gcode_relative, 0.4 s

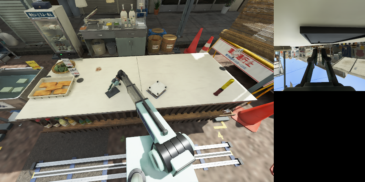R 694 409 43, -62 64 -45, -72 -69 0, 12. Base. Head -5 52. Camera 29 163 852, 61 -6 -79, -9 -100 0

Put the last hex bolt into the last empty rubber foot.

G91 G1 X-0.1 Y0.1 Z-9.6 A0.0 B0.0 C-0.5 S12.0
